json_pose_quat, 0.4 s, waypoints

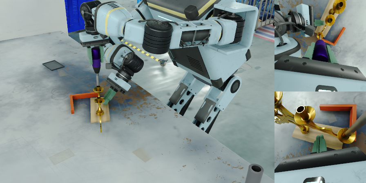R 512 8 783, 71 2 -71, 3 -100 0, 0. L 510 -59 951, -1 2 -100, 99 -17 -1, 36. Base. Camera 1000 1012 1442, -48 -73 -48, -84 54 1
{"right": {"position": [0.512, 0.008, 0.783], "rotation": [0.005, -0.924, -0.012, -0.383], "gripper": 0.000}, "left": {"position": [0.510, -0.059, 0.951], "rotation": [0.010, -0.765, -0.644, -0.002], "gripper": 0.036}, "base": [0.000, 0.000, 0.000]}

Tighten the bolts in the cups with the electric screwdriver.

{"right": {"rotation": [0.009, -0.923, -0.016, -0.384], "gripper": 0.005}, "left": {"position": [0.510, -0.059, 0.952], "rotation": [0.007, -0.765, -0.644, -0.006], "gripper": 0.000}}
